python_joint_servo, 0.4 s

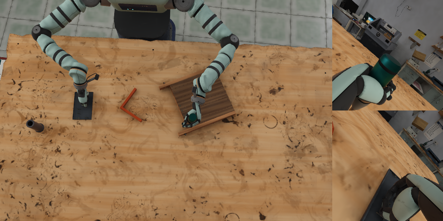R joints 72 69 -47 109 76 -88 85, 631 -243 2, 0 1 -100, 100 -5 0, 0, tips 14 33 91, 16 44 92, 6 36 59. L joints 69 67 -33 93 -153 35 -57, 766 248 182, 60 -78 -14, -78 -62 12, 0, tips 14 -44 99, 20 -44 104, 4 -34 99. Torso joints 81. Base. Camera 1035 175 1466, -25 -1 -97, -5 100 1
right.servo_j([1.265, 1.210, -0.821, 1.895, 1.325, -1.528, 1.485])
right.gripper.move(0.000)
right.move_thumb(0.014, 0.033, 0.091)
right.move_index(0.016, 0.044, 0.092)
right.move_middle(0.006, 0.036, 0.059)
left.servo_j([1.200, 1.175, -0.575, 1.620, -2.664, 0.617, -1.003])
left.gripper.move(0.000)
left.move_thumb(0.014, -0.044, 0.099)
left.move_index(0.020, -0.044, 0.104)
left.move_middle(0.004, -0.034, 0.099)
torso.move(0.081)
base.move(0.000, 0.000, 0.000)

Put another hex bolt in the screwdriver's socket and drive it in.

right.servo_j([1.263, 1.210, -0.821, 1.895, 1.323, -1.526, 1.484])
right.move_thumb(0.015, 0.035, 0.089)
right.move_index(0.016, 0.043, 0.091)
left.servo_j([1.194, 1.174, -0.572, 1.631, -2.681, 0.620, -1.001])
left.move_thumb(0.025, -0.060, 0.089)
left.move_index(0.016, -0.025, 0.094)
left.move_middle(0.004, -0.032, 0.099)
